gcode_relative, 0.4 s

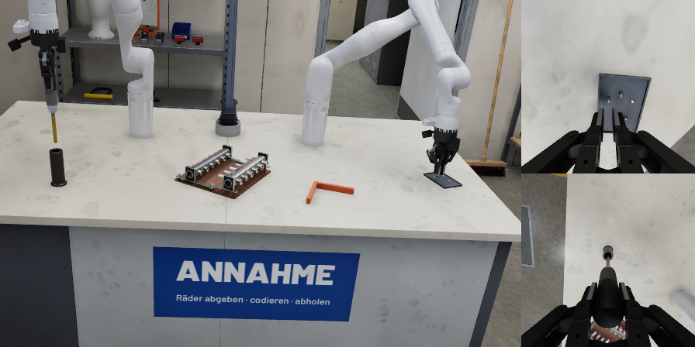R 505 -518 1089, 0 0 -100, -98 -17 0, 31. L 365 727 810, 6 3 -100, -43 90 0, 12. Camera 2093 -18 1566, -90 7 -42, 4 100 7

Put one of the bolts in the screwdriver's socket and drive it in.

T1 G91 G1 X0.0 Y0.0 Z0.0 A0.0 B0.0 C0.0 S0.6
T2 G91 G1 X-1.9 Y0.9 Z-15.0 A-0.2 B0.1 C1.2 S11.8
